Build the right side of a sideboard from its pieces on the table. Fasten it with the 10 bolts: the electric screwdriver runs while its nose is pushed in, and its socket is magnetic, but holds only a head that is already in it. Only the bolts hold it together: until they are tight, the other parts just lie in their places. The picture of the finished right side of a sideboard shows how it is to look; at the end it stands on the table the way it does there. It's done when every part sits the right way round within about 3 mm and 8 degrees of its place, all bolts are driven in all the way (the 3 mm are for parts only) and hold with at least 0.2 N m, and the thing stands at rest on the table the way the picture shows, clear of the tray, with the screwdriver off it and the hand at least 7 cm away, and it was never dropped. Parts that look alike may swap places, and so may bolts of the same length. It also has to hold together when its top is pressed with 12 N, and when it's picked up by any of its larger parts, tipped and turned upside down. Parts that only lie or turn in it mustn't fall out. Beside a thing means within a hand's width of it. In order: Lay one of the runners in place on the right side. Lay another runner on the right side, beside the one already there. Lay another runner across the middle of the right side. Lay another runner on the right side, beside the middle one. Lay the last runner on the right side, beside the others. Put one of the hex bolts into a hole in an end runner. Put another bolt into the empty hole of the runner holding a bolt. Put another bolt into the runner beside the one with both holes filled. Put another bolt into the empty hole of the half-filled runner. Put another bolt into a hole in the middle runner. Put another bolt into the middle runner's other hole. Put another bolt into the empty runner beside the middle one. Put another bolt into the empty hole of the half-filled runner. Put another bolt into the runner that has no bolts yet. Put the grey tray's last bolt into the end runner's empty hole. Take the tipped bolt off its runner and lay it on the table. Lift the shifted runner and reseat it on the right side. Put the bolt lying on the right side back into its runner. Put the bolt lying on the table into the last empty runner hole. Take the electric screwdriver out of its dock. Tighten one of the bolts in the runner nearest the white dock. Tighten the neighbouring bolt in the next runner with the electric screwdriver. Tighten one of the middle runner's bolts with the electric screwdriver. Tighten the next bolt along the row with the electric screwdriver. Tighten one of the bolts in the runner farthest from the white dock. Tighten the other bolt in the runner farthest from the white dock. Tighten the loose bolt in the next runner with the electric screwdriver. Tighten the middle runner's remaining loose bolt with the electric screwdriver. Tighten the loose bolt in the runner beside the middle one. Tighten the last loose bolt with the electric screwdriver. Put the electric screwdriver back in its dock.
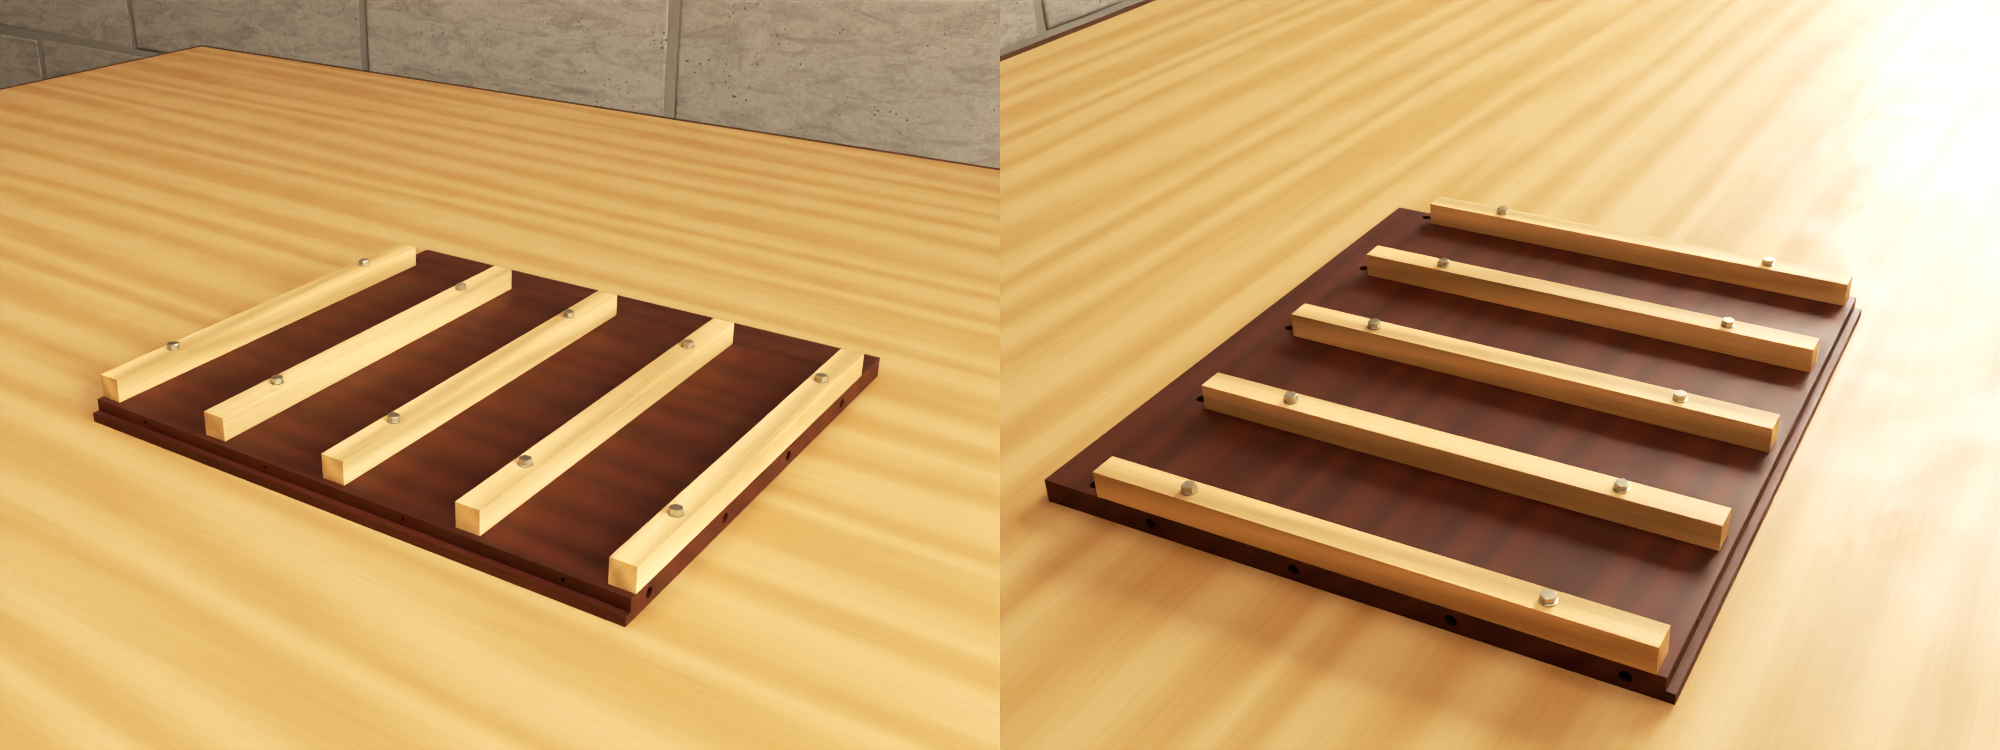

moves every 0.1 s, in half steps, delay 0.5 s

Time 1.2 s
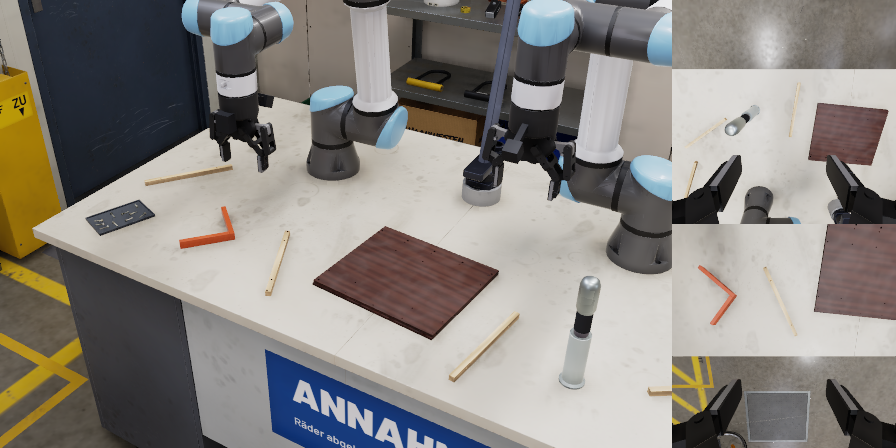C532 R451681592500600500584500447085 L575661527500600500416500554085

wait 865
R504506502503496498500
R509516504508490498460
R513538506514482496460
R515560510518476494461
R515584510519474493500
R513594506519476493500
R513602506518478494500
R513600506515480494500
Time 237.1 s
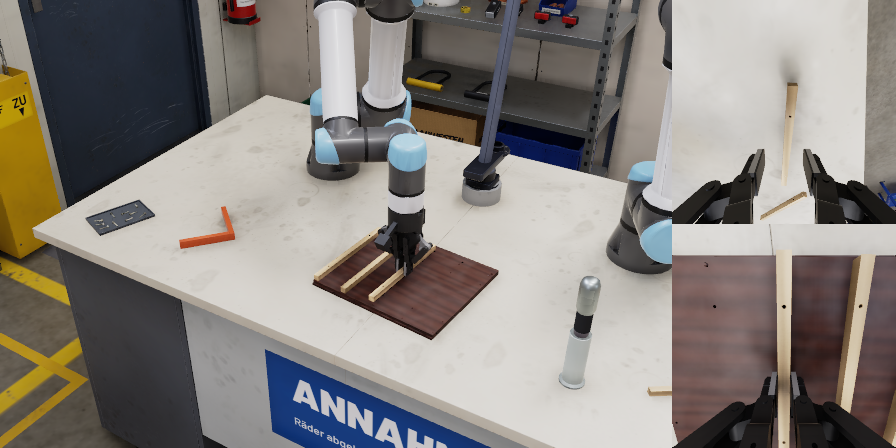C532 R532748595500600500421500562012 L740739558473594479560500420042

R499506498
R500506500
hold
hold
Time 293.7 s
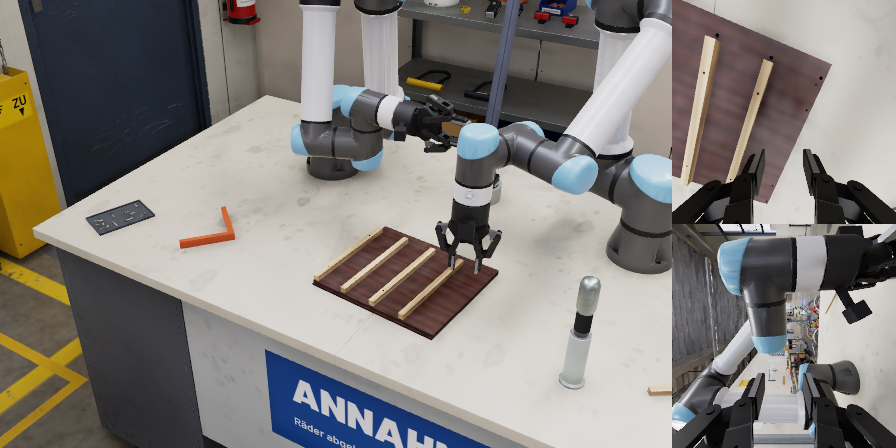C532 R565682627580500440500600500042 L566735580498600495597501477042

L550478466490464499500
L548480464490464499500
L548480460487464498500
L547480458486464497500
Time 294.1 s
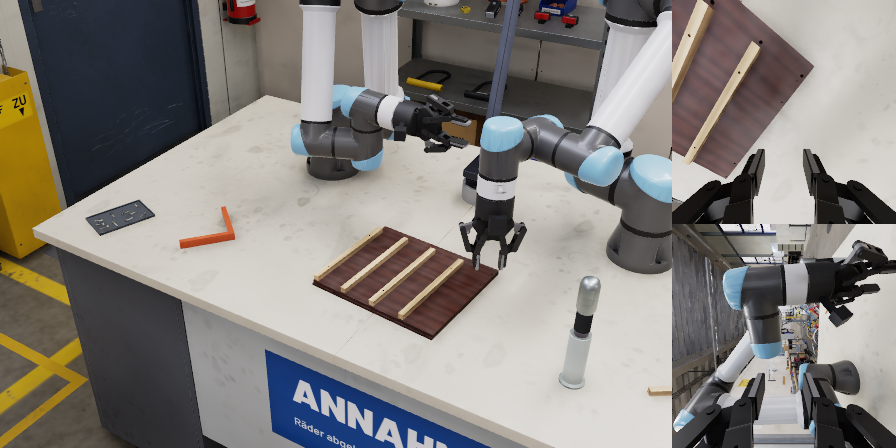C532 R565682627580500440500600500042 L577731574499599490600501506042

L548482455486464497500
L550484454486464499500
L548484455484466500500
L549486453483466499500
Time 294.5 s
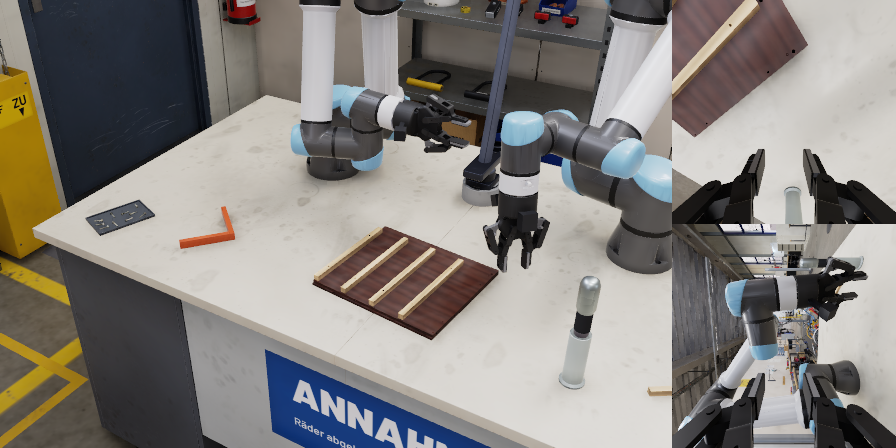C532 R565682627580500440500600500042 L588727567503598482595503532042

L549486450483466499500
L550488451484466500500
L552490450482466501500
L553494452481466500500
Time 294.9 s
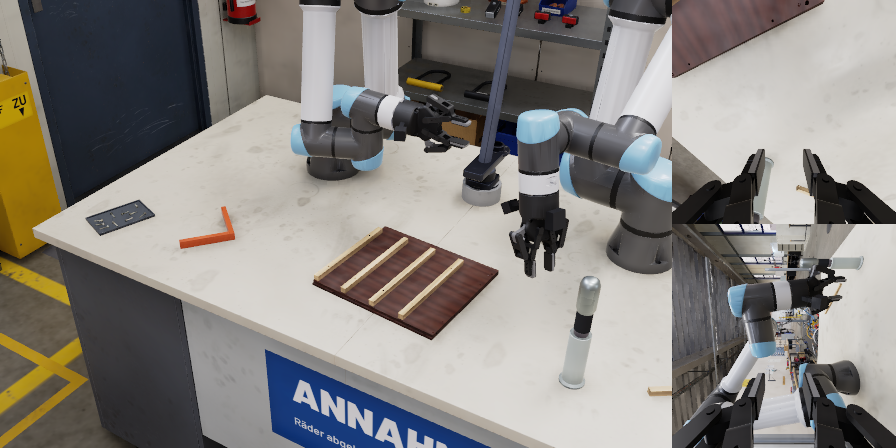C532 R565682627580500440500600500042 L599723557509596474582507556042

L555498451479466501500
L555504448479468503500
L555512448479468503500
L556518450479468503500
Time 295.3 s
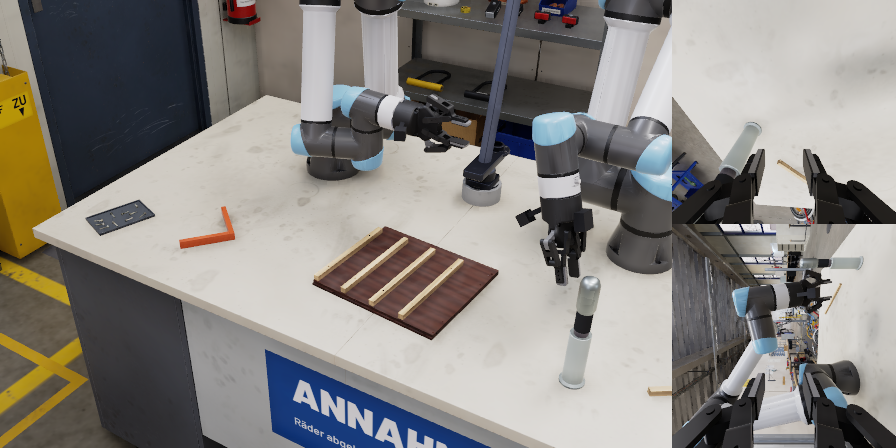C532 R565682627580500440500600500042 L610720547516593466565515574042

L556526453477470504500
L558534454477470504500
L561544457476470507500
L560550460476472507500
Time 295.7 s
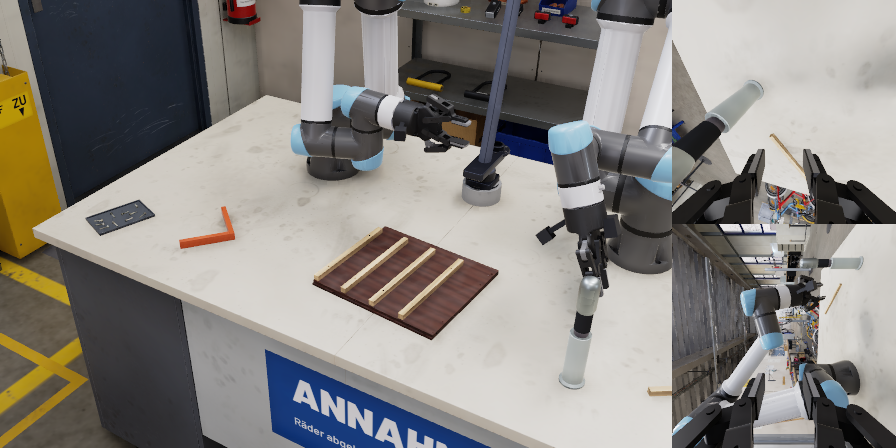C532 R565682627580500440500600500042 L622720536524588458544528585042

L560560464475472508500
L556566469477474509500
L545556478482480509500
L531538486487488505500
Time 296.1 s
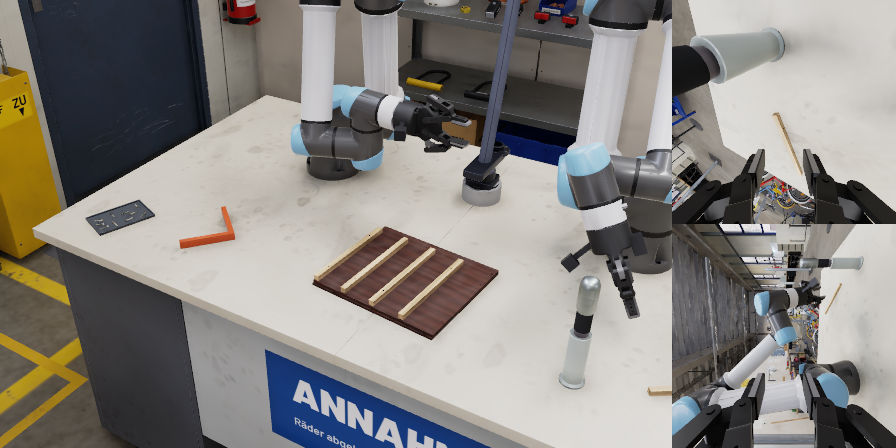C532 R565682627580500439500600500042 L635726526531582452522543587042

L515522494
R500500500
hold
L500500500499500498500
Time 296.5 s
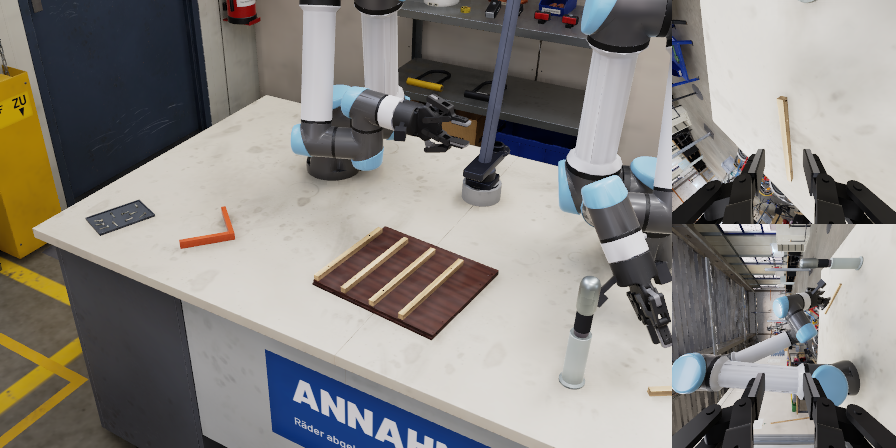C532 R565682627580500439500600500042 L647739519535577446501557582042

hold
hold
L499500498
hold
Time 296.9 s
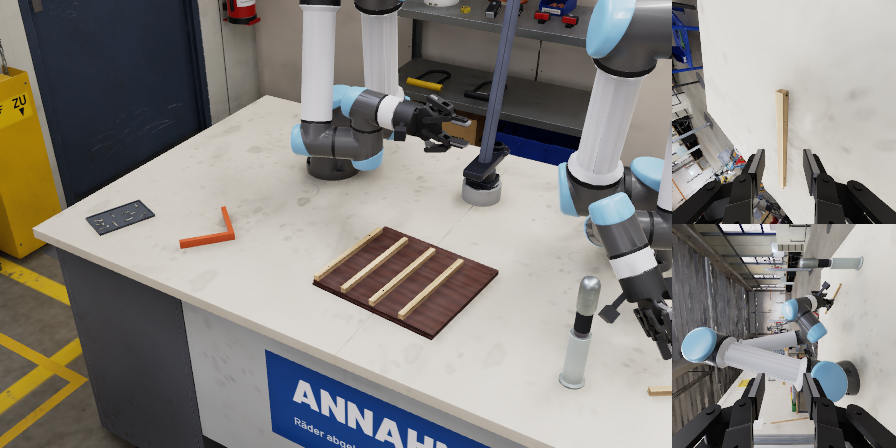C532 R565682627580500439500600500042 L650743517536575444497561579042

L500500500
hold
hold
hold
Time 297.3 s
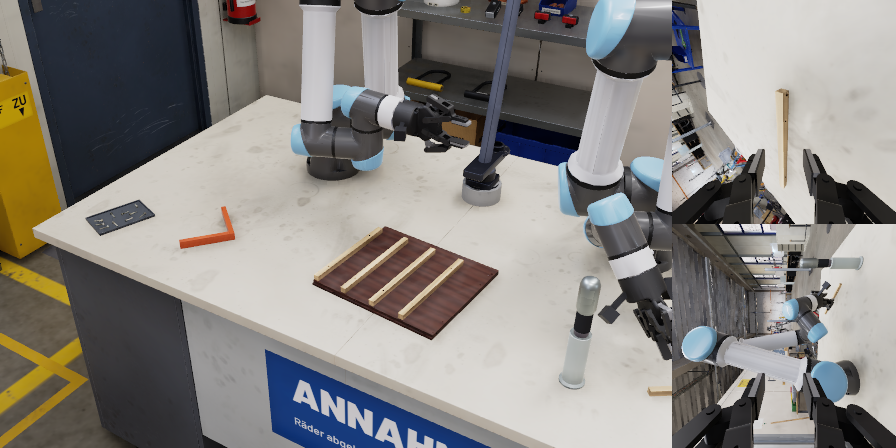C532 R565682627580500440500600500042 L650743517536574444497561579042

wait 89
L498500497501500502500
L496496489508502505500
L492492479516504507500
L488490472523504512500
L485490471529506518500
L486490476532508518500
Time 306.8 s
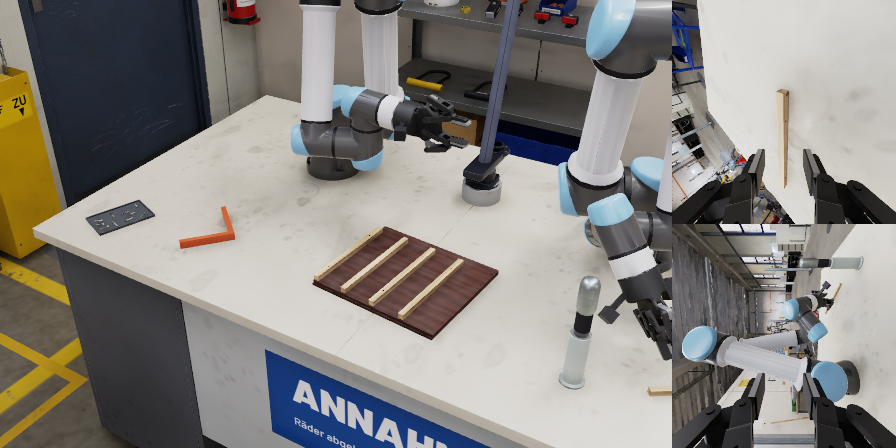C532 R565682627580500440500600500042 L650743517536575444497561579042

L489494481535508519500
L491502489535506519500
L491508493535506519500
L492516498535506519500
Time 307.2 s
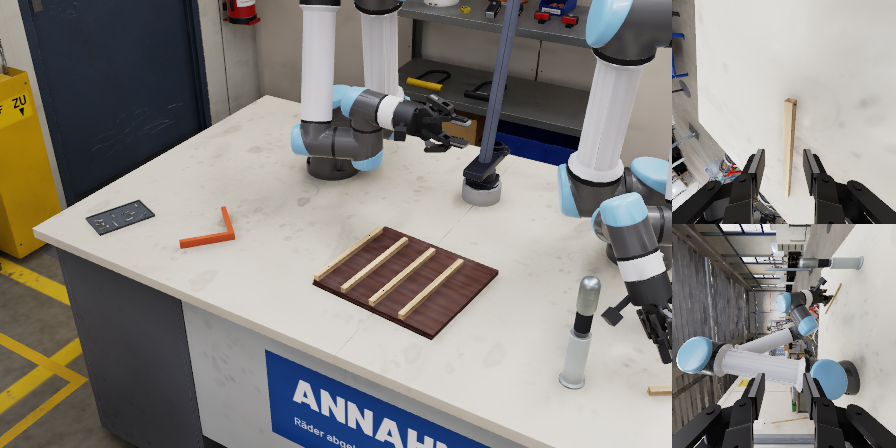C532 R565682627580500440500600500042 L647741511527585456495547588042

L493522497532504518500
L492530495527502519500
L493534492520502514500
L496536493511502507500
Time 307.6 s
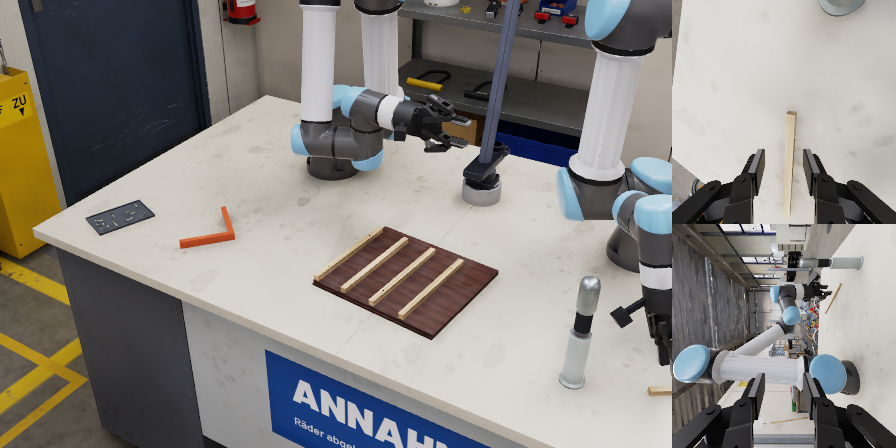C532 R565682627580500440500600500042 L645742508513597478495523597042

L498532497507500503500
L499524498
L501512497
hold
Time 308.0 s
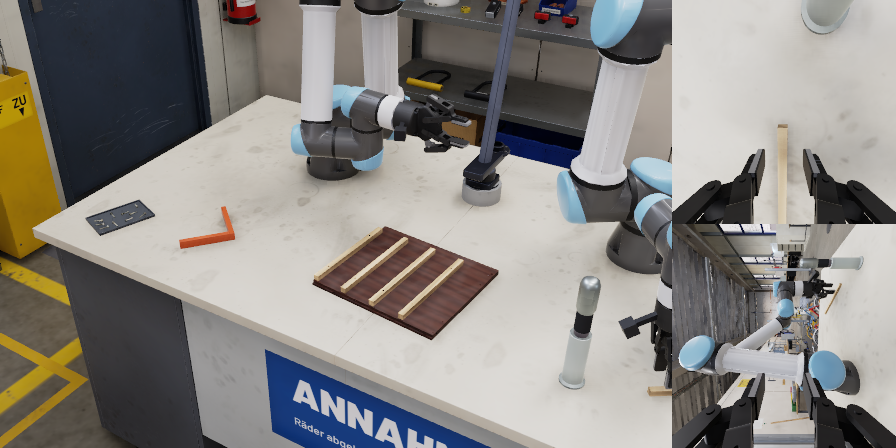C532 R565682627580500439500600500042 L643747507501600498496502600042

hold
L500500500500500500460
L500500500500500500460
L500500500500500500460
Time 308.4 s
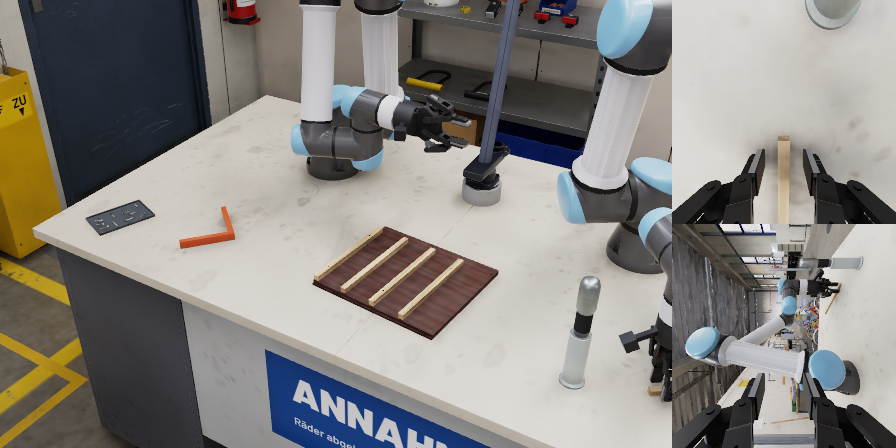C532 R565682627580500440500600500042 L643753507500600501496499600042

hold
hold
hold
hold
